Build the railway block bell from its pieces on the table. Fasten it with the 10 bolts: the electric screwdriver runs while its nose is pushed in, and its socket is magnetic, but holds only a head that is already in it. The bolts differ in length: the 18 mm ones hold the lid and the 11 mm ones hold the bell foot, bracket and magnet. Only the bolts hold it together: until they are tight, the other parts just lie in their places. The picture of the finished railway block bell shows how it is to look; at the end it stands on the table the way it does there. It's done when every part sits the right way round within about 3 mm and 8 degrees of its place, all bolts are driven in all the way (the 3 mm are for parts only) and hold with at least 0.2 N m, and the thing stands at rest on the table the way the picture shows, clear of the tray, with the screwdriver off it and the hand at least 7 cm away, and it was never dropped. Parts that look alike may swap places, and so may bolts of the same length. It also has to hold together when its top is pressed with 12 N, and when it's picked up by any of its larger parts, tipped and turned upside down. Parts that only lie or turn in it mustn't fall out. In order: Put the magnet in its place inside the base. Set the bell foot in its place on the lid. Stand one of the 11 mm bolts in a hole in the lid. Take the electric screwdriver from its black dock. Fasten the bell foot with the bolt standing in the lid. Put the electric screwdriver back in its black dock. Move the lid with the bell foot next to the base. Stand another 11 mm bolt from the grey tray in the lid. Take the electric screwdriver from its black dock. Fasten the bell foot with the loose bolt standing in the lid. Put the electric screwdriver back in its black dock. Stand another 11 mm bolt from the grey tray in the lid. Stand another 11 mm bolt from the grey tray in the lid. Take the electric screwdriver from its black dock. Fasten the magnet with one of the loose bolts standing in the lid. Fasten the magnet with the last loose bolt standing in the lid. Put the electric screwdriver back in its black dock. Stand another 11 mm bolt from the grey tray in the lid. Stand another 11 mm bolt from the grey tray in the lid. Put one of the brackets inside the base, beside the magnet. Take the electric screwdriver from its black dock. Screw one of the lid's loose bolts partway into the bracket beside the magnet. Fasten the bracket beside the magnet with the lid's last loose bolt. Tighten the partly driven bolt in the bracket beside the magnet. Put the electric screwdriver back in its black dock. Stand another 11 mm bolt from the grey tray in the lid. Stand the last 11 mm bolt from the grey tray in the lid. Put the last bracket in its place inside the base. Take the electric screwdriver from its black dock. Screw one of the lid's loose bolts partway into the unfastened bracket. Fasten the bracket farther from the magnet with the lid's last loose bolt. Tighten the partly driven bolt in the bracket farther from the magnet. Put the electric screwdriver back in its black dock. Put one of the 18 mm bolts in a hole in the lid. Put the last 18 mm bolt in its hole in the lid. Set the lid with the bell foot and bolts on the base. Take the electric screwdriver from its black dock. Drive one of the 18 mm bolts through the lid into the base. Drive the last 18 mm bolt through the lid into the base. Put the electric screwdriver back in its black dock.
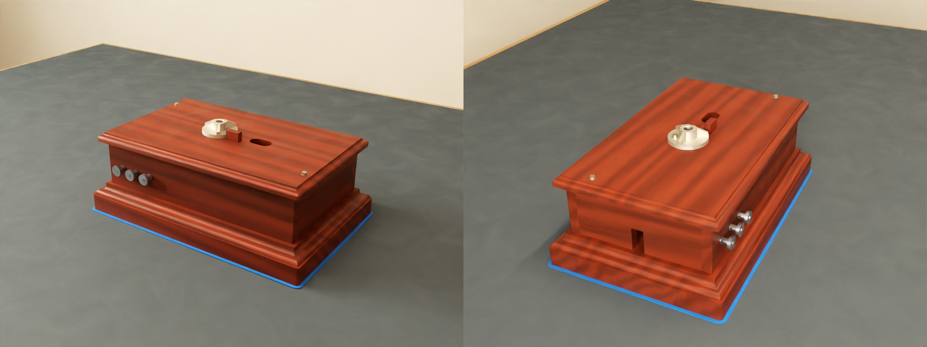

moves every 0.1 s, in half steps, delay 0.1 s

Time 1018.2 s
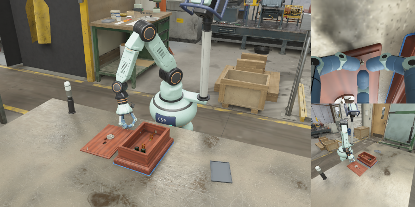C527 R462719604518594471548465419015t500484633i513508632m487507632e487582636

R500494500
R500496500
hold
hold
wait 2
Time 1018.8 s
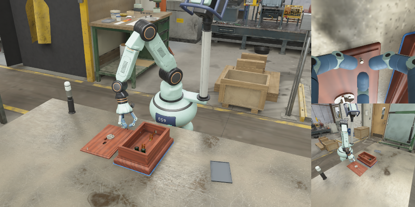C527 R462718604518594471548465419019t500482633i515509632m485509632e487582637

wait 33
R500498500t500499500i501500500m499501500
R500490500501498502500
R497478499502494504500t500497500i503502500m497502500
R491474491502482508500t500496500i503502500m497502500
R480474479504470512500i503502500
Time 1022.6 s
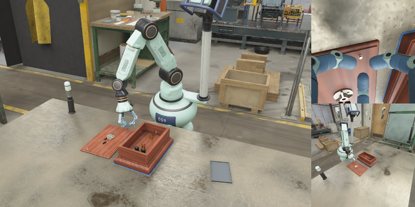C527 R461715603517595473554468422025t500480633i517510632m483510632e491580638

R469480469506458517500t500494500i506503500m494503500
R462486461506448521500t500497500i503501500m497502500
R460490460507446519500t500491501i508504500m492505500
R461492462509444518500t500498500i502501500m498501500
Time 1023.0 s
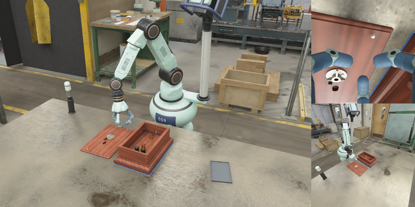C527 R453711596512598483582481446036t500474633i522512633m478513632e491581635

R461492463509442518500t500493501i506504501m494504501
R464494464509444518500
R467494465509448513500
R469496469510456511500m498501501
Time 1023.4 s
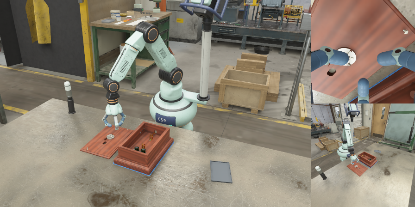C527 R445710589505600494599494485048t500467634i527516633m473516633e490584630

R471500474509464509500
R478506478505470506500
R486510485504478504500
R493512495504486503500
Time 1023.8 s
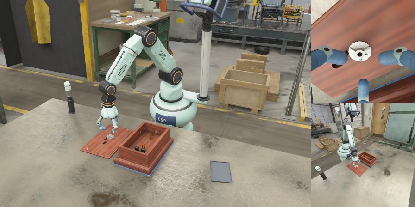C527 R440711584501600500600499509050t500467634i528516633m472517634e487588626

R496508497501492502500
hold
hold
hold
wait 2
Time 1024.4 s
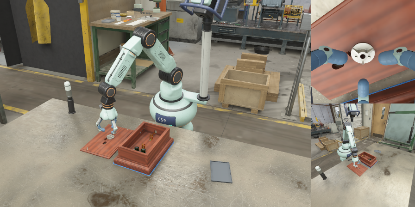C527 R439712584500600500599500512050t500467634i528516633m472517634e487589625

hold
R502504499
R502520499
R502536499
R501538497
R501534497
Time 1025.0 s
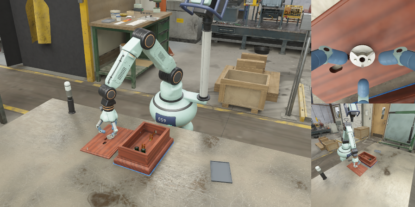C527 R440717583500600500599500512050t500467634i528516633m472517634e485592623

R499528498500498500500
R500522500
hold
hold
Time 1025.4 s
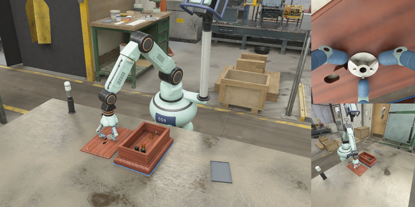C527 R440722583500600500599500513049t500467634i528516633m472517633e483594621

R500502500
hold
Rm499500501
Ri501500501
R498502501502502499500
Ri500499500m500499500
Rt500505498i493496497m507496497
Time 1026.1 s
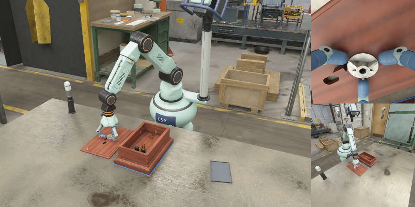C527 R440722583501600501599499512049t500467634i528516634m472517633e483594621

Rt500510496i487492493m513492494
Rt500513494i483491490m517490490
Rt500507496i490495494m511494494
Rt500510495i486492491m515492491
hold
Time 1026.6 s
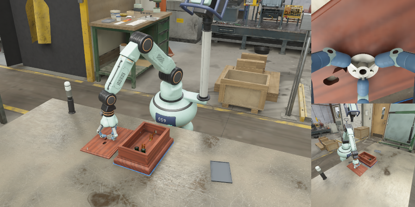C527 R439723583500600501599499512039t500472631i524513631m476514631e483595621

Rt500511494i485492490m516491490
Ri484491490
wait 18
R500498500
hold
hold
hold
hold
hold
hold
hold
hold
hold
hold
hold
hold
R500494500
R500486500
R500476500
R500468500
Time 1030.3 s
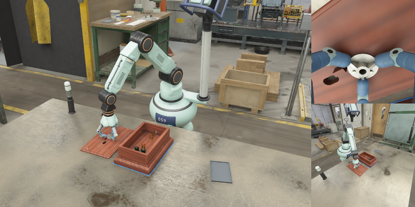C527 R439721583500600501599499512039t500472632i523513631m476514631e484593622

R502452499
R504432498
R511420495
R520420490499502498500
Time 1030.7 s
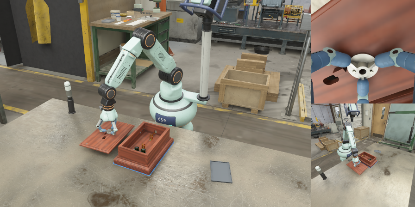C527 R440709583500600501599500512039t500472632i523513631m476514631e489587626

R534428483
R546436477502502499500
R558450473
R564462468
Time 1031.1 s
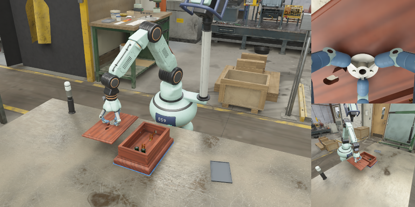C527 R450693578501600502599499511039t500472632i523513631m476514631e498580630

R571472464499502498500
R575480462
R574488465
R573492463501502497500
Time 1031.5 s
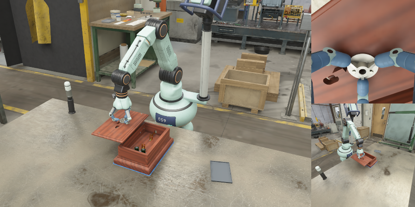C527 R464689571501600502600499510039t500472632i523513631m476514631e505578631

R575494462
R571496464500502500500
R571498467
R569502468499502498500
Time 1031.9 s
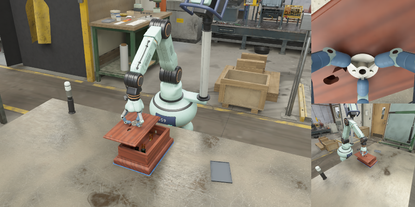C527 R480688563500600502600499508039t500472632i523513631m476514631e509578628

R557510471
R538520478
R523524488
R512524496i485492491
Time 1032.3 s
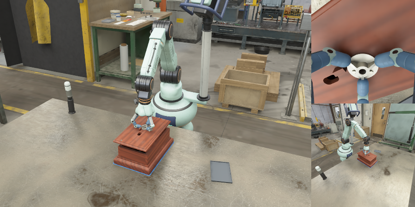C527 R491692557501600502600499507039t500472632i523513631m476514631e511580624

R503514501
hold
R498500501
hold
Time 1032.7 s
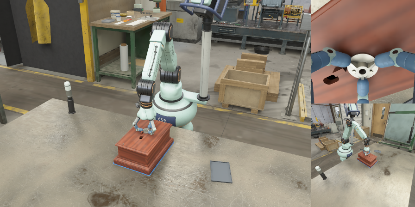C527 R492695557501600502600499507039t500472632i523513631m476514631e511581623

hold
hold
hold
hold
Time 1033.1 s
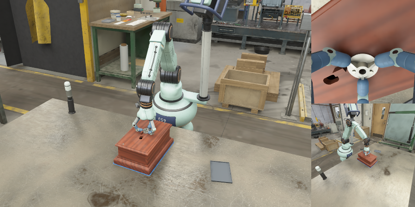C527 R492695557501600502600499507039t500472632i523513631m476514631e511581623

hold
hold
hold
hold
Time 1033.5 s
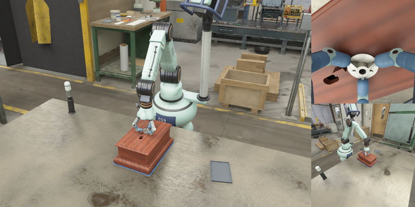C527 R492695557501600502600499507039t500472632i523513631m476514631e511581623

hold
Ri484492490
R501502502
R501506502
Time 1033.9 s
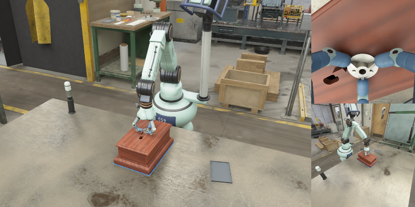C527 R492695557501600502600499507039t500472632i523513631m476514631e511581623

R500506500
R500506500
R500506500
hold
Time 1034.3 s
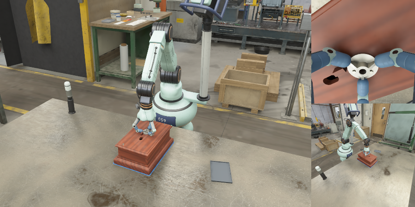C527 R492697557501600502600499507039t500472632i523513631m476514631e510581622

R500500500
hold
hold
hold
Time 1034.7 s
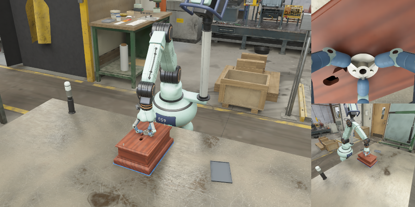C527 R492698557501600502600499508039t500472631i523513631m476514631e510581622

hold
R500498500
R500502500
R500504500
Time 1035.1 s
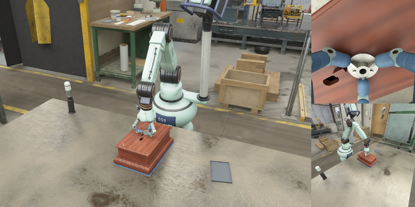C527 R492698557501600502600499508039t500472631i523513631m476514631e510581622

R499504498
R502504499
R502502499
R503502501
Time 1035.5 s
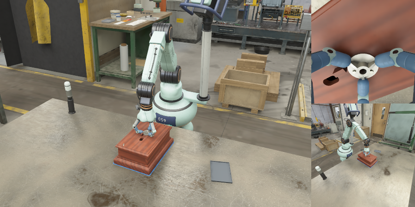C527 R492698557501600502600499508039t500472631i523513631m476514631e510582622

hold
R502502504
R500502504
R497502504
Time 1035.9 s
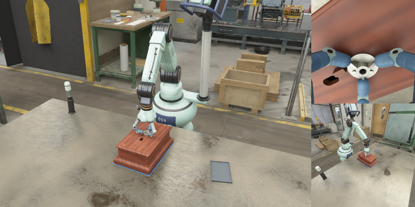C527 R492698557501600502600499508039t500472631i523513631m476514631e510581622

R496502502
R496500500
R496502497
R498502496m516490490
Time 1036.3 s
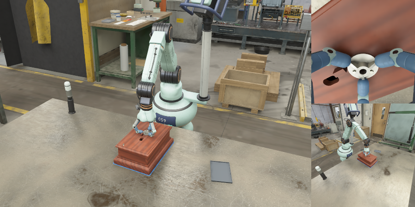C527 R492698557501600502600498508039t500473631i523513631m476514631e510582622

R501502497
R503500496
R504500498
hold
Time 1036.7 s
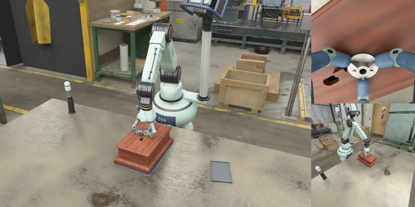C527 R492698557501600502600499507039t500472631i523513631m476514631e510582622

R502502499
hold
hold
hold
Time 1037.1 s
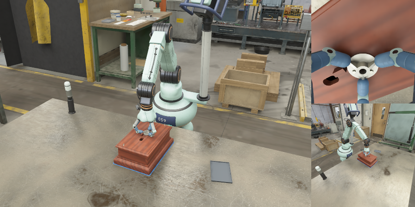C527 R492698557501600502600499507039t500472631i523513631m476514631e510581622

hold
hold
hold
hold
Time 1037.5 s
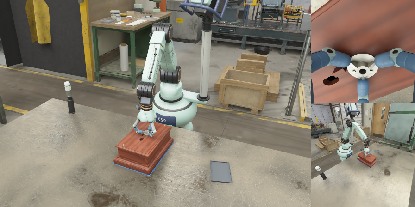C527 R492698557501600502600499507039t500472631i523513631m476514631e510581622

hold
hold
hold
hold
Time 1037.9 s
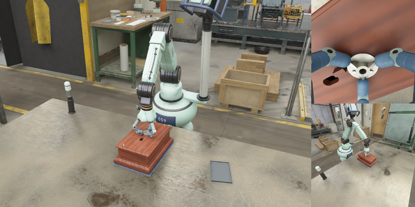C527 R492698557501600502600499507039t500472631i523513631m476514631e510581622

hold
R498500501
R496502502
R496502502
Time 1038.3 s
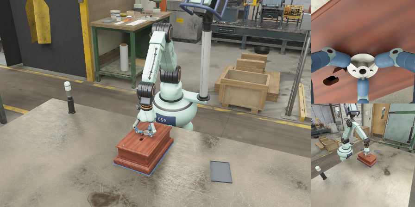C527 R492698557501600502600499508039t500472631i523513631m476514631e510581622

hold
hold
hold
hold
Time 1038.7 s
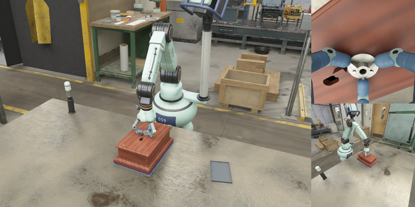C527 R492698557501600502600499508039t500472631i523513631m476514631e510581622

R496502502
hold
hold
hold
